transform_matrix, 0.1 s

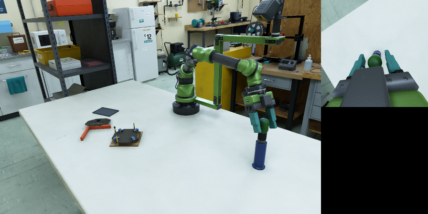R 203 611 178, 14 41 -90, 95 -32 0, 60. Camera 946 965 590, -56 -73 -38, -77 63 -6
matrix: 0.293 0.946 0.140 0.203 0.851 -0.324 0.413 0.611 0.436 -0.002 -0.900 0.178; gripper: 0.060

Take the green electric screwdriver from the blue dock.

matrix: 0.293 0.946 0.140 0.203 0.849 -0.325 0.416 0.611 0.439 -0.003 -0.898 0.173
